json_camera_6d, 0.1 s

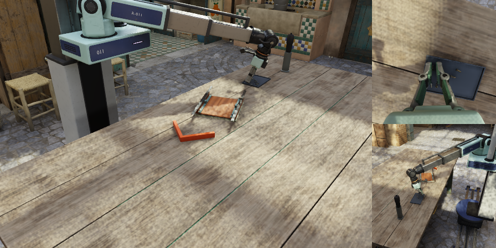R 327 -234 1587, -31 75 59, 42 -45 79, 10. Base. Camera 610, 0 -87 -50
{"arm": {"position": [0.327, -0.234, 1.587], "rotation": [-0.856, -0.488, 0.173, 0.415, -0.448, 0.792], "gripper": 0.010}, "base": [0.000, 0.000, 0.000]}

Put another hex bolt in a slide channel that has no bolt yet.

{"arm": {"position": [0.329, -0.236, 1.590], "rotation": [-0.856, -0.488, 0.172, 0.414, -0.449, 0.792], "gripper": 0.010}, "base": [0.000, 0.000, 0.000]}
